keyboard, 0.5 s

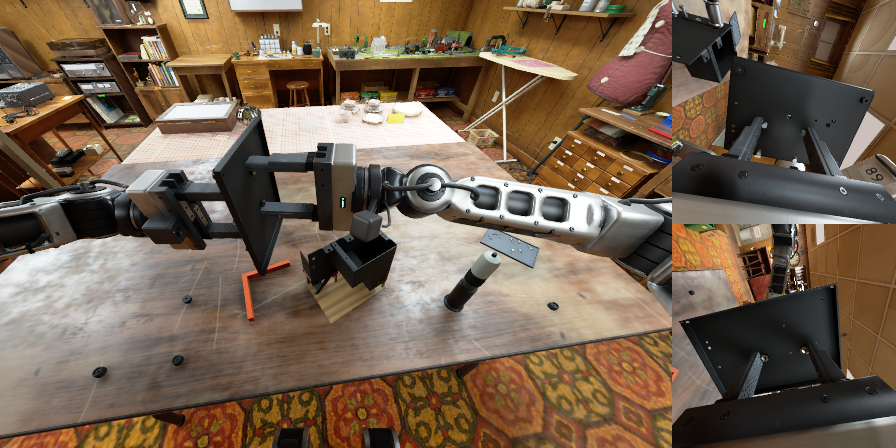R -96 184 245, -100 1 6, -1 -100 0, 64. L -124 214 228, 100 0 -1, 0 -100 0, 58. Base. Head 0 46. Camera 561, 0 72 70, 100 0 0

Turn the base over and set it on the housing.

R> x10 L> f1 z16
